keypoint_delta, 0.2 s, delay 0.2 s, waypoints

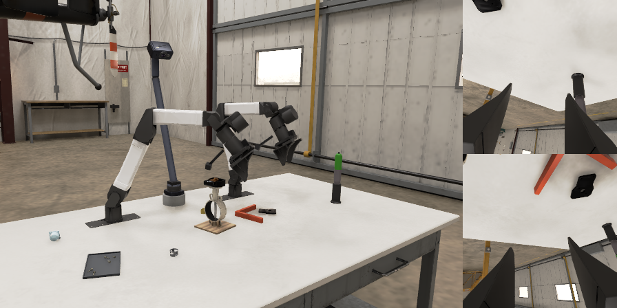R 54 329 1404, 64 77 -5, 7 1 100, 75. L 245 315 1643, 44 86 -26, 47 3 88, 75. Camera 511, 0 17 99, 100 -2 0

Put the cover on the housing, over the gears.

R548556547505499503501498503 L499499504500500496492502501
